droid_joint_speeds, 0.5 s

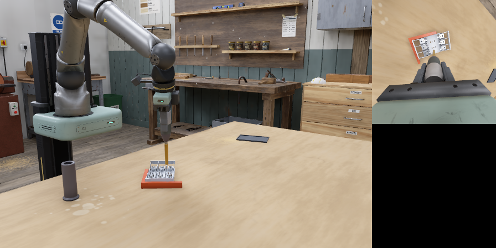R joints 28 43 32 88 -10 63 -26, 582 -20 199, -15 21 -97, -48 84 26, 36. Torso joints 539. Base. Camera 1271 -803 430, -60 77 -22, 79 61 0

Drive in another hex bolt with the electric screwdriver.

[-0.33, -0.37, -0.05, 0.51, -0.24, -0.44, 0.52, 1.00, -0.006, 0.000, 0.000, 0.000]
